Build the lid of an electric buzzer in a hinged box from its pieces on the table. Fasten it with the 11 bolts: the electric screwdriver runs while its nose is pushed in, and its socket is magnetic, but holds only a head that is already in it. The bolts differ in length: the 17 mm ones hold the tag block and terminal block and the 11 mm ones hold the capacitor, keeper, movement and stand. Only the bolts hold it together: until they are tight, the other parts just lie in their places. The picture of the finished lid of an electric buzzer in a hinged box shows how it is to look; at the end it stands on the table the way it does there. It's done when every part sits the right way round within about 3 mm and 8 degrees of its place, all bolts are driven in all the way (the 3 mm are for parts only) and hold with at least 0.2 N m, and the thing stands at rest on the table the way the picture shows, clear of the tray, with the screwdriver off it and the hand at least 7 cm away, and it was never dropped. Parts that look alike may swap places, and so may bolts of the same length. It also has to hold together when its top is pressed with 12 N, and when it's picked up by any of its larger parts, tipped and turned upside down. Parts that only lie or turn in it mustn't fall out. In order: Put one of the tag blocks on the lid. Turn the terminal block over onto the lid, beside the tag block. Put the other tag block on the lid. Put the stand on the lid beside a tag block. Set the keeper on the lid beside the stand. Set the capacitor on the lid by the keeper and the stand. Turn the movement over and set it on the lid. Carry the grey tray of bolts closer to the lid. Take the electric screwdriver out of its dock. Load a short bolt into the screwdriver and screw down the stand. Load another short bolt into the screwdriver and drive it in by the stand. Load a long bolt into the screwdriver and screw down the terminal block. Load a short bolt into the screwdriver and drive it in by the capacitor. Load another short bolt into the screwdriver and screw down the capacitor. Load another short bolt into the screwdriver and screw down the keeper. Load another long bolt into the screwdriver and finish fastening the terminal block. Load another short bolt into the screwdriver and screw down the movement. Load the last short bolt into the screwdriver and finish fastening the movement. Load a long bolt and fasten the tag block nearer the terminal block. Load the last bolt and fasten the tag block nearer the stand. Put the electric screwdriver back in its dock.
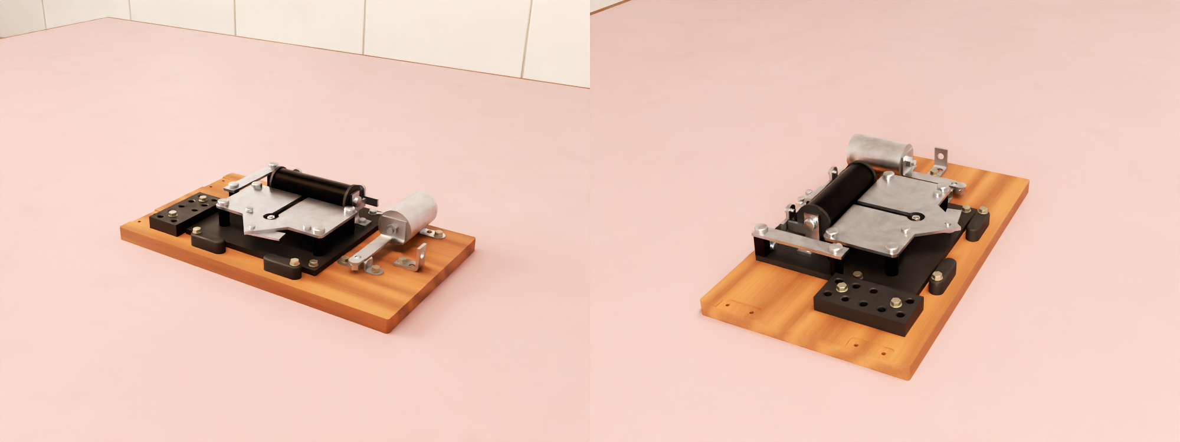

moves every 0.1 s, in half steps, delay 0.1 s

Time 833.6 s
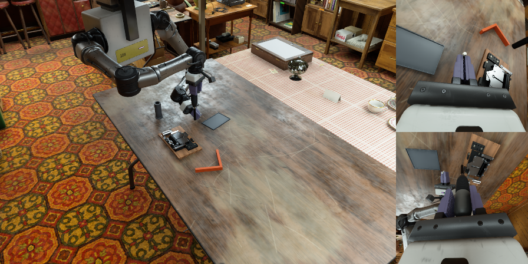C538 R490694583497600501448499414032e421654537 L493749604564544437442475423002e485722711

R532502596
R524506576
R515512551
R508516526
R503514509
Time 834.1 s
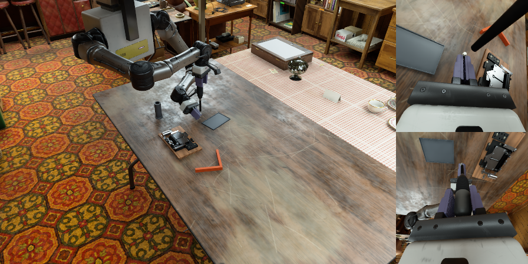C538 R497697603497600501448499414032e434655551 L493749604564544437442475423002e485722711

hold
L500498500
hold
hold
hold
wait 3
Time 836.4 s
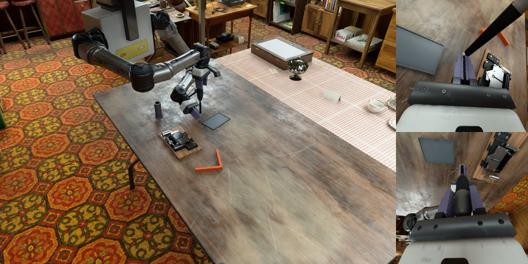C538 R497700603498600501448500414032e434657552 L493749604564544437442475423002e485722711

R501502501
R503502503
R504502504
L501498499501500499500
L503500503510500490500
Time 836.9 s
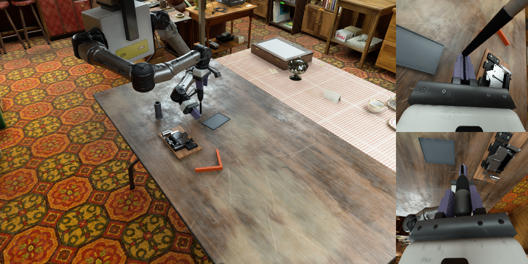C538 R497701604497600501448499414032e434658552 L493749604564544437442475423002e485722711

L504500504520500484500
L504500504526500481500
R500500497 L504500504526500481500
L503500503517500486500
L501500501
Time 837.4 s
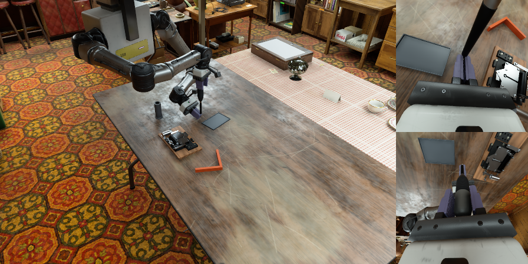C538 R497701604497600501448499414032e434658553 L494749605571545446440498420002e486722708

hold
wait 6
R500498500500502500500
R497500500500516500500e499496496
R496500498500530500500
R497500497501538501500
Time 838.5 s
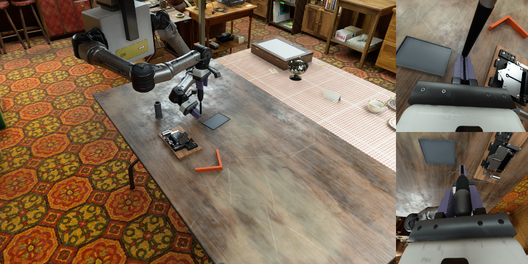C538 R497701604498600501445499417032e434658552 L494749606571545446440500420002e486722708

R499498499501540501500
R497500500501540501500
R496502498500538500500
R497500497500540500500
R497498497500538500500
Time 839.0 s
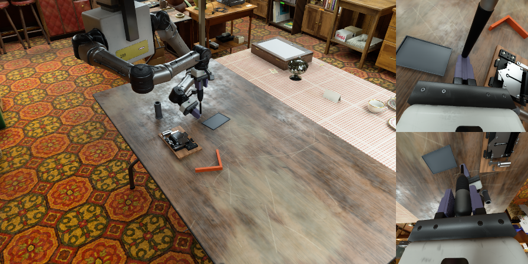C538 R496701603498600502419500441032e433659551 L494749606571545446440500420000e486723708

R499498499500518500500
R500498500500496500500
hold
hold
hold
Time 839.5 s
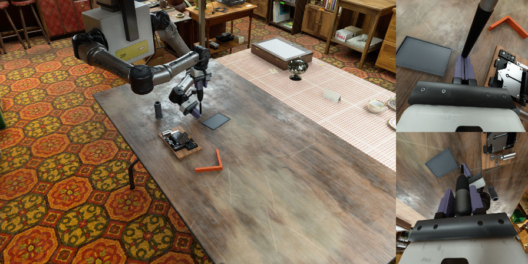C538 R496701603499600502412500452032e433660551 L494749605571545446440500420001e486723708

hold
hold
hold
hold
hold
hold
L500500500500500500514
L500500500500500500508
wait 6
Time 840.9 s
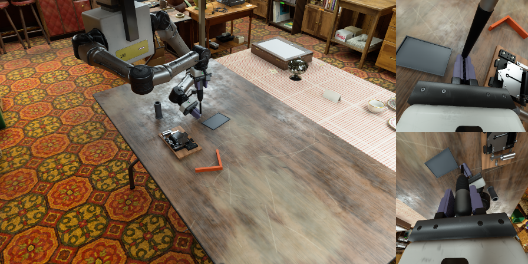C538 R496701603499600502413500451032e433660551 L494749605571545446440500420007e486723708

hold
hold
hold
hold
hold
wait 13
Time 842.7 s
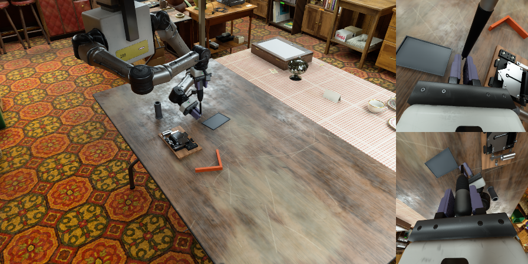C538 R496701603499600502413500451032e433660551 L494749605571545446440500420010e486723708

hold
hold
hold
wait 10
R501494499
R501482499
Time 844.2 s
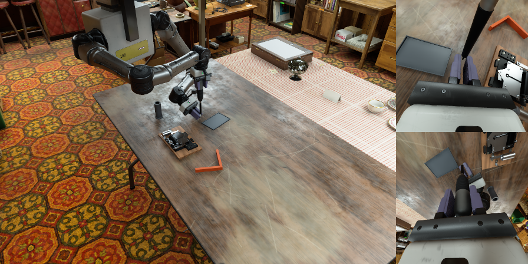C538 R496701603499600502413500451032e433660551 L494749605571545446440500420010e486723708

R500466500
R500460500
R500462500
R500470500
R501476501
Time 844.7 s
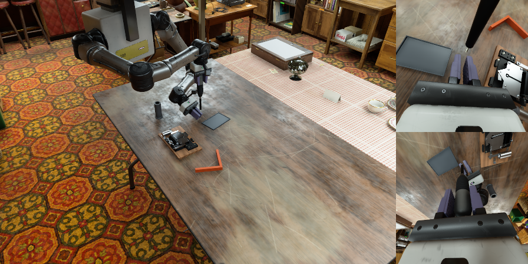C538 R496693603499600502413500451032e433656550 L494749605571545446440500420010e486723708

hold
hold
hold
hold
R500498500
hold
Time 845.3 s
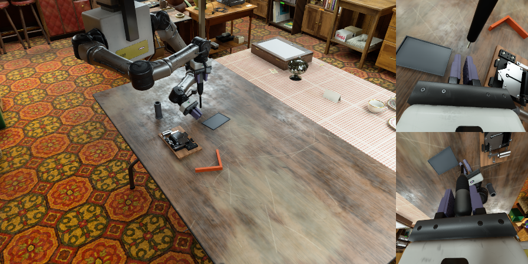C538 R496691603499600502413500451032e433654551 L494749605571545446440500420010e486723708

hold
R503502492
R511510473
R521522453
R528532433e488506487
R525540422
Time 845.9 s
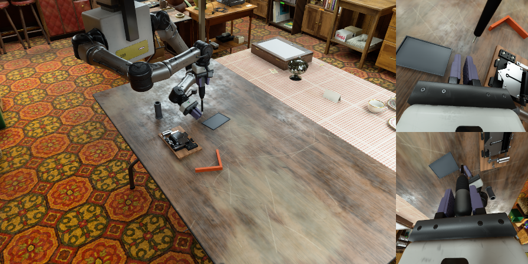C538 R499695596498600502413500451032e432656549 L494749605571545446440500420010e486723708

R514546416
R487546430 L500502500
R446532466
R416518502500498500500
R406508525
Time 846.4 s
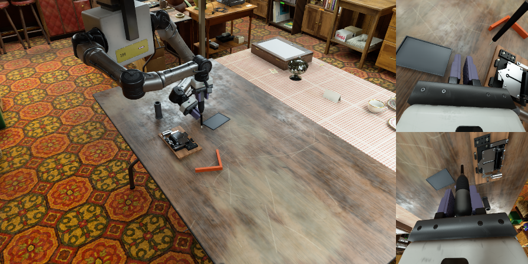C538 R495705581499600502413500451032e425660542 L494749605571545446440500420010e486722708

R410504535e459510465
R420514534
R437528526
R466538516
R487540507
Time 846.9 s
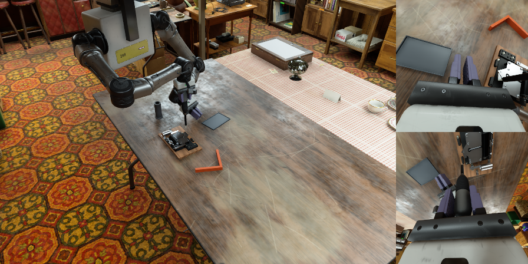C538 R475710588499600502413500451032e414665533 L494749605571545446440500420010e486723708

R499532501
R500520500
hold
hold
hold
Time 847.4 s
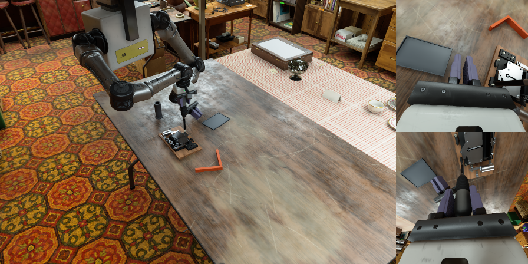C538 R474716589499600502413500451032e413669534 L494749606571545446440500420010e486722708

hold
hold
hold
hold
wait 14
R500500500
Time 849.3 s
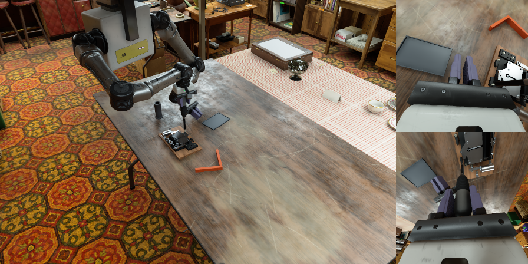C538 R474716589499600502413500451032e413669534 L494749606571545446440500420010e486722708

R499502501
R499504501
R499504501
R500506500
R500508500
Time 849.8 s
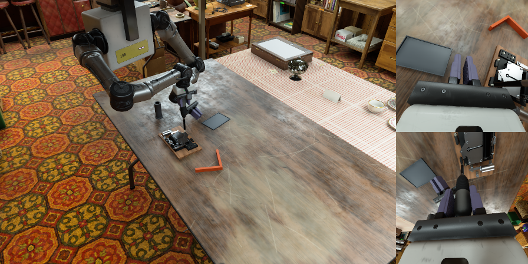C538 R474717589499600502413500451032e413670534 L494749605571545446440500420010e486722708

R500508500
R500508500
R501508499
R500508500
R500498500
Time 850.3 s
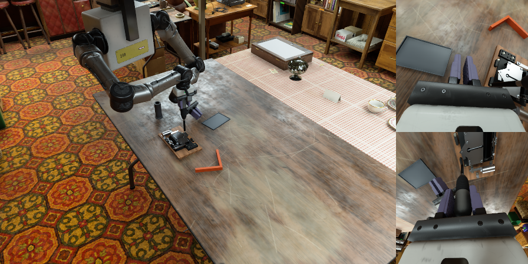C538 R474720589498600503413500451032e412671534 L494749605571545446440500420010e486722708

hold
hold
hold
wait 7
R503498500
R504500499
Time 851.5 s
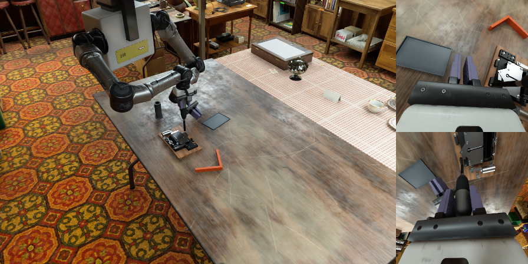C538 R474720589499600502413500451032e412671534 L494749605571545446440500420010e486722708

R504500499
hold
R497498500
R491498503
R491500503
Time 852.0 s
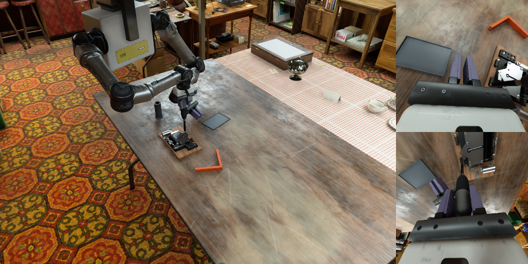C538 R474720589498600502413500451032e413671534 L494749606571545446440500420010e486722708

hold
R501500501
R506500503
R506500503
hold
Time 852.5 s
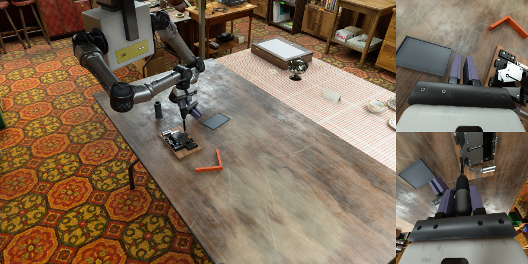C538 R474720589499600502413500451032e412671534 L494749605571545446440500420010e486722708

R499500499
R496500493
R497500491
hold
R500500500
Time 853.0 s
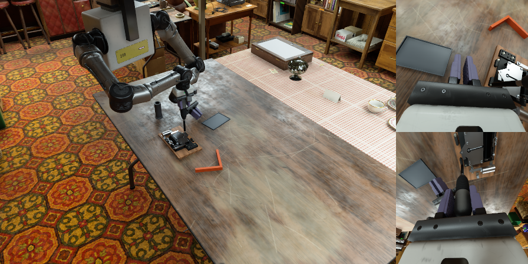C538 R474720588499600503413501451032e412671534 L494749605571545446440500420010e486723708

R500500503
R501500504
hold
hold
hold
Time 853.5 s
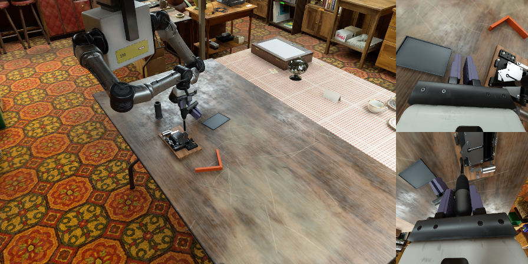C538 R474720589499600502413500451032e412671534 L494749605571545446440500420010e486722708

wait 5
R500504500
R500512500
R500516500
hold
hold
hold
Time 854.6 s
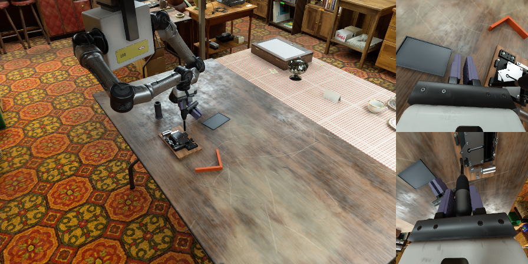C538 R474721589498600503413500451032e412672534 L494749605571545446440500420010e486722708

hold
R497510500
hold
R499512501
hold
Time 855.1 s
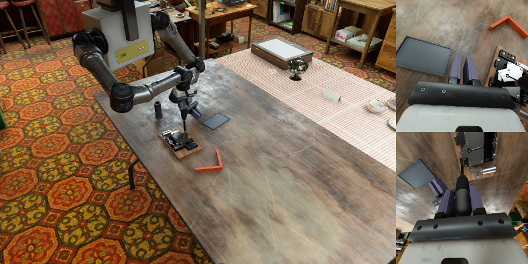C538 R474721589498600503413500451032e412672534 L494749605571545446440500420010e486722708

hold
hold
R497512500
hold
hold
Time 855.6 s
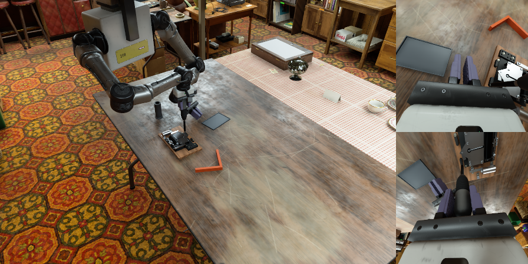C538 R474721589498600503413500451032e412672534 L494749605571545446440500420010e486722708

hold
hold
R499512501
hold
hold
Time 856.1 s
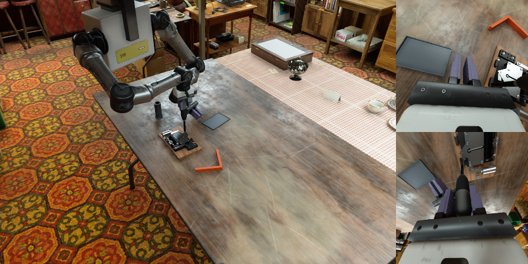C538 R474721589498600503413500451032e412672534 L494749605571545446440500420010e486722708

hold
hold
R497512500
hold
hold
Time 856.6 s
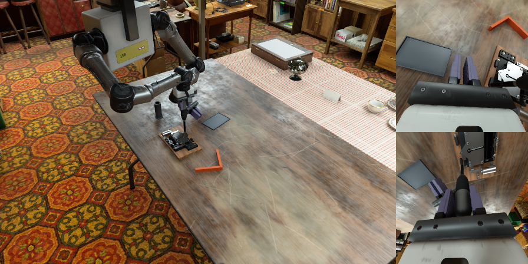C538 R474721589498600503413500451032e412672534 L494749605571545446440500420010e486722708

hold
hold
hold
R499512501
hold
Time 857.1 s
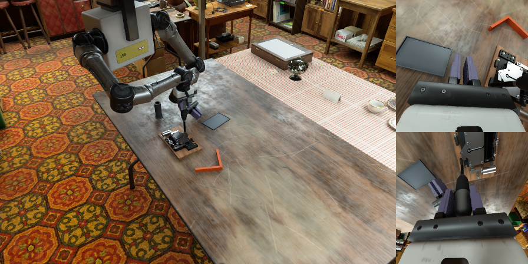C538 R474722589498600503413500451032e412672534 L494749605571545446440500420010e486722708

hold
hold
hold
hold
hold
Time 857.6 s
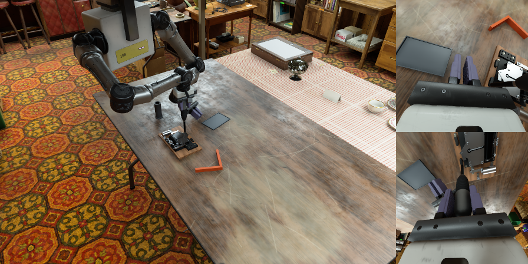C538 R474722589498600502413500451032e412673535 L494749605571545446440500420010e486722708

hold
hold
R499512501
hold
hold
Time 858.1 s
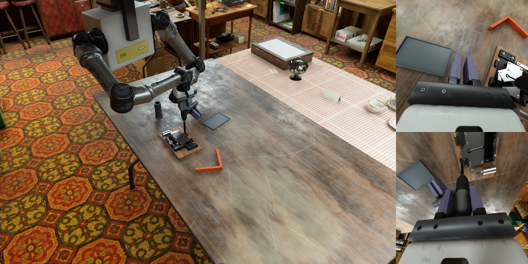C538 R474722589498600502413500451032e412673535 L494749605571545446440500420010e486722708

R497510500
hold
hold
R499510501
hold
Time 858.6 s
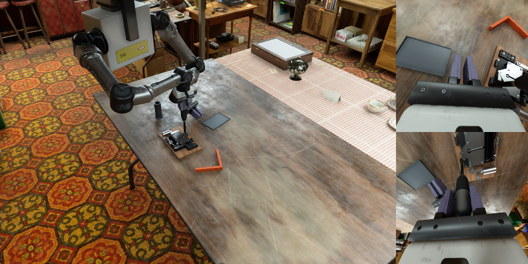C538 R474722589499600503413500451032e412673534 L494749605571545446440500420010e486723708

hold
hold
R499512499
hold
hold
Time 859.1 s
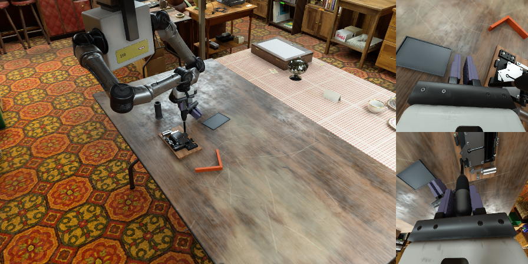C538 R474722589498600503413500451032e412673535 L494749605571545446440500420010e486722708

Re485560517
hold
hold
R499510499
R499510501
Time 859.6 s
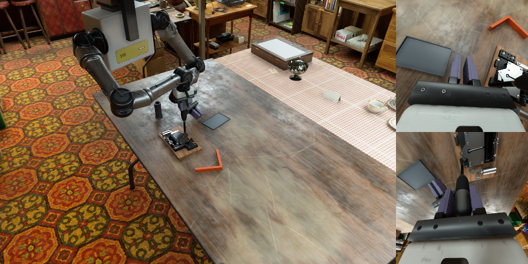C538 R474722589498600503413500451032e411680536 L494749605571545446440500420010e486723708

R497504503500496500500
R497496503500492500500
R499486501
R499480501
R500480500
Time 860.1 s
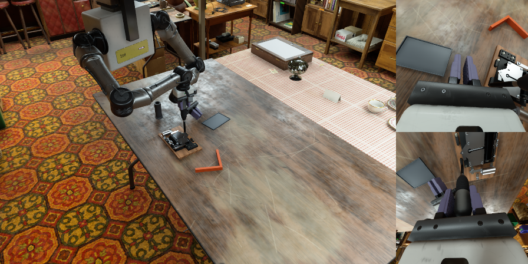C538 R474721589499600502415500448032e411679536 L494749606571545446440500420010e486723708

hold
hold
hold
hold
hold
hold
hold
hold
hold
hold
R500498500
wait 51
R500496500
R500478500
R500456500
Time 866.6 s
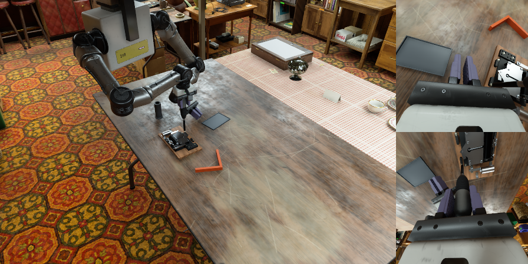C538 R474719589498600503415500448032e411678536 L494749606571545446440500420010e486723708

R497434497
R495420494
R486412488e501430475
R478412482e493420469
R472412476e484418468
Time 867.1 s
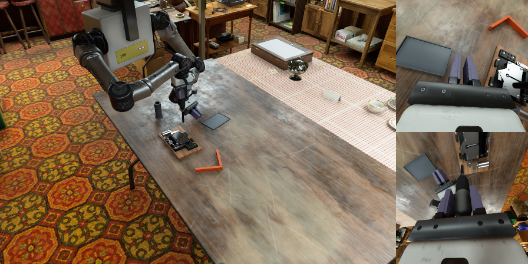C538 R473702588498600503415500448032e412668533 L494749606571545446440500420010e486723708

R471414478e478420471
R477430481
R483452485
R492474494
hold
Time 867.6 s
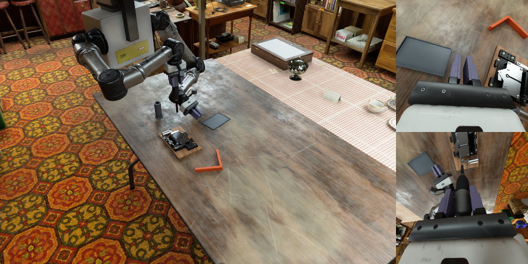C538 R466684583498600503415500448032e408651526 L494749605571545446440500420010e486723708

hold
hold
hold
B499500500
B492502500
B481506500
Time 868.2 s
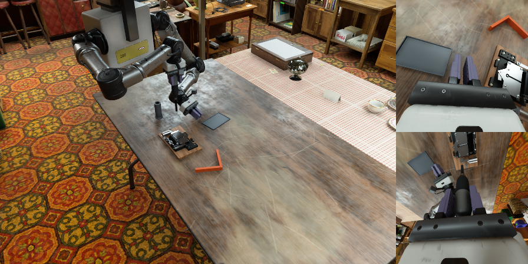C538 R466682583498600502415500448032e407651526 L494749606571545446440500420010e486723708

B467509500
B455511500
B446514500
B440516500
B437517500
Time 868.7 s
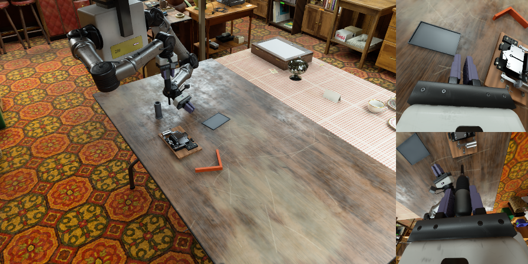C538 R454682601498600502415500448032e397651542 L482749624571545446440500420010e476723723

B438517500
B441516500
B448514500
B457511500
B468508500
